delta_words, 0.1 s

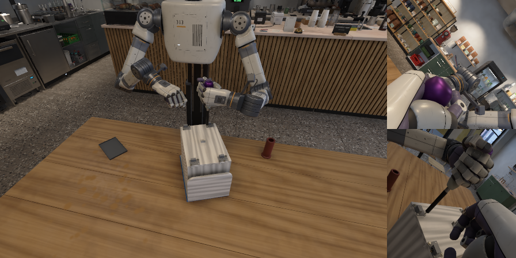R -64 442 699, 29 94 -18, 79 -34 -51, 4, tips 17 33 106, 18 61 108, 7 43 74, -10 40 66, -21 39 59. L 25 330 718, -52 -9 85, 84 8 53, 0, tips 36 -65 102, 20 -36 71, 5 -35 70, -9 -32 63, -22 -31 61. Base. Camera 712, 0 62 79, 100 0 0

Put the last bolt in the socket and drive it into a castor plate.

R right 0 close 1t500500500i500500500m500500500l500500500 L right 2 near 2 tipaway 0t498494496i502493482m501490487r499490492l499490488 B500500500
